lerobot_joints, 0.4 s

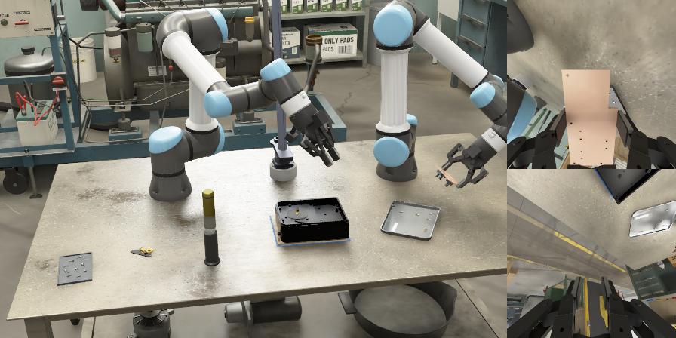R joints 24 8 100 143 74 -14, 563 30 326, 38 48 -79, -71 70 9, 30. L joints -61 -3 130 85 73 -123, 341 507 116, -5 -70 -71, 81 39 -44, 68. Camera 2127 -376 1045, -90 11 -43, 14 99 -3
{"right_j1.pos": 24.5, "right_j2.pos": 8.1, "right_j3.pos": 100.4, "right_j4.pos": 142.6, "right_j5.pos": 73.7, "right_j6.pos": -14.0, "right_grip.pos": 35, "left_j1.pos": -61.2, "left_j2.pos": -3.1, "left_j3.pos": 129.6, "left_j4.pos": 84.9, "left_j5.pos": 73.1, "left_j6.pos": -122.7, "left_grip.pos": 80}

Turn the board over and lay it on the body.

{"right_j1.pos": 29.4, "right_j2.pos": 11.2, "right_j3.pos": 111.2, "right_j4.pos": 171.1, "right_j5.pos": 66.3, "right_j6.pos": -23.8, "right_grip.pos": 35, "left_j1.pos": -54.1, "left_j2.pos": 2.3, "left_j3.pos": 127.9, "left_j4.pos": 69.3, "left_j5.pos": 66.7, "left_j6.pos": -126.3, "left_grip.pos": 61}
